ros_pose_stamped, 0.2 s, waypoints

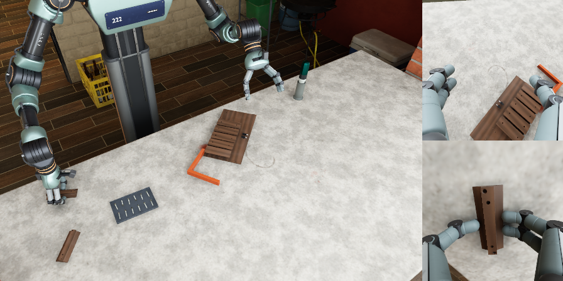R 384 -475 0, 0 0 -100, 90 -43 0, 30, tips 0 -27 130, 12 20 130, -12 21 130. L 541 291 257, 69 -13 -71, -18 -98 0, 116, tips 0 68 145, 12 -66 147, -12 -66 147. Base. Camera 1256 -387 964, -60 38 -70, 53 85 0
right_pose: {position: {x: 0.3844, y: -0.4750, z: 0.0000}, orientation: {x: 0.846, y: 0.533, z: 0.002, w: 0.000}}
right_gripper: {position: 0.0305}
right_thumb: {thumb_x: 0.0000, thumb_y: -0.0272, thumb_z: 0.1296}
right_index: {index_x: 0.0115, index_y: 0.0203, index_z: 0.1304}
right_middle: {middle_x: -0.0115, middle_y: 0.0205, middle_z: 0.1304}
left_pose: {position: {x: 0.5408, y: 0.2906, z: 0.2574}, orientation: {x: 0.921, y: -0.086, z: 0.378, w: 0.033}}
left_gripper: {position: 0.1164}
left_thumb: {thumb_x: 0.0000, thumb_y: 0.0675, thumb_z: 0.1451}
left_index: {index_x: 0.0115, index_y: -0.0660, index_z: 0.1466}
left_middle: {middle_x: -0.0115, middle_y: -0.0660, middle_z: 0.1467}
base: {forward: 0.0000, left: 0.0000, turn_left: 0.000}

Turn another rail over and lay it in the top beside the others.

right_pose: {position: {x: 0.3841, y: -0.4742, z: 0.0144}, orientation: {x: 0.846, y: 0.534, z: 0.001, w: 0.002}}
right_gripper: {position: 0.0164}
right_thumb: {thumb_x: 0.0000, thumb_y: -0.0210, thumb_z: 0.1279}
right_index: {index_x: 0.0115, index_y: 0.0155, index_z: 0.1286}
right_middle: {middle_x: -0.0115, middle_y: 0.0156, middle_z: 0.1286}
left_pose: {position: {x: 0.5105, y: 0.2429, z: 0.2206}, orientation: {x: 0.881, y: -0.236, z: 0.396, w: 0.111}}
left_gripper: {position: 0.1178}
left_thumb: {thumb_x: 0.0000, thumb_y: 0.0683, thumb_z: 0.1451}
left_index: {index_x: 0.0115, index_y: -0.0667, index_z: 0.1467}
left_middle: {middle_x: -0.0115, middle_y: -0.0667, middle_z: 0.1467}
base: {forward: 0.0000, left: -0.0007, turn_left: 0.000}
